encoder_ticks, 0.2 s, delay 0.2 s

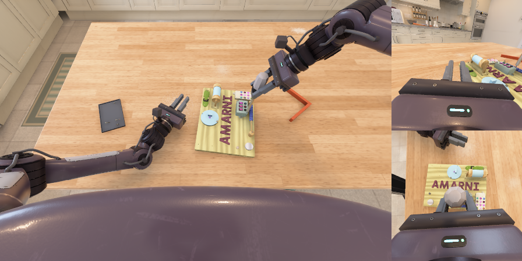R joints 100 58 -109 92 -57 34 41, 519 -204 184, -1 58 -81, 100 1 0, 34. L joints 34 39 -92 88 48 -3 -129, 560 46 79, 86 -50 0, -50 -86 0, 16. Torso joints 710. Base. Head 0 62. Camera 120 -1 642, 47 0 -89, 0 -100 0
3187,2712,810,3099,1399,2429,2513,34,2439,2487,1002,3055,2594,2018,576,16,710,0,0,2048,2047,2754

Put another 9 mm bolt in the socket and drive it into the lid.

3182,2712,810,3099,1403,2426,2512,0,2439,2487,1002,3055,2594,2018,576,16,710,0,0,2048,2048,2752
